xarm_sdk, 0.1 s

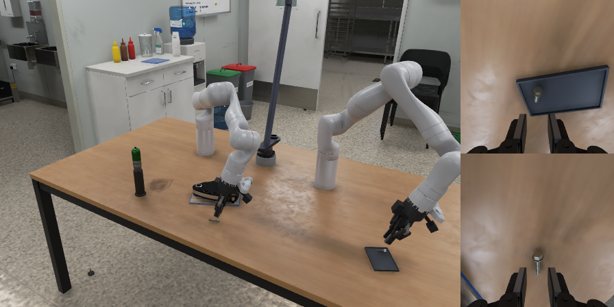R 556 95 57, 8 -30 -95, 96 27 0, 22. L 404 673 75, 13 -40 -91, 95 32 0, 22. Camera 1561 783 844, -77 -49 -42, -54 84 0
right.set_servo_cartesian([556.4, 94.7, 57.2, -179.8, 18.0, 105.5])
right.set_gripper_position(221)
left.set_servo_cartesian([403.8, 672.9, 75.1, -179.8, 25.0, 108.6])
left.set_gripper_position(222)

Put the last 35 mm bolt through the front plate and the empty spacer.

right.set_servo_cartesian([557.5, 93.5, 37.5, -179.8, 18.1, 105.5])
right.set_gripper_position(216)
left.set_servo_cartesian([403.7, 673.0, 75.1, -179.8, 25.0, 108.6])
